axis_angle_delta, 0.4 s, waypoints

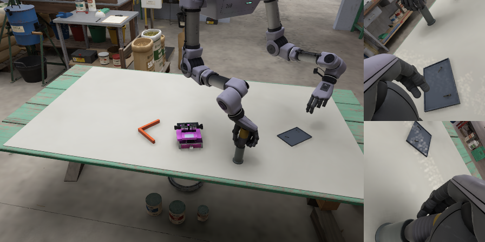R 420 -220 109, 14 -18 -97, 36 92 -12, 34, tips 15 20 124, 22 69 125, 5 69 126, -13 70 122, -33 72 109. L 428 257 125, -2 1 -100, -25 97 1, 57, tips 15 -11 124, 24 -83 125, 5 -83 126, -11 -40 66, -27 -38 60. Base. Camera 986 -924 827, -67 46 -58, 56 83 1

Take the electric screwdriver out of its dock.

right position: 0.0 0.0 0.0; rotation: 0.99 -0.14 -0.06 0.1; gripper: 2.9; thumb: 0.0 -0.2 0.0; index: 0.0 -0.5 0.0; middle: 0.0 -1.0 0.0; ring: 0.1 -1.0 0.0; little: 0.2 -0.8 0.0
left position: 0.0 0.0 0.0; gripper: 5.8; thumb: 0.0 0.0 0.0; index: 0.0 0.0 0.0; middle: 0.0 0.0 0.0; ring: 0.0 0.0 0.0; little: 0.0 0.0 0.0
base: 0.0 0.0 0.0
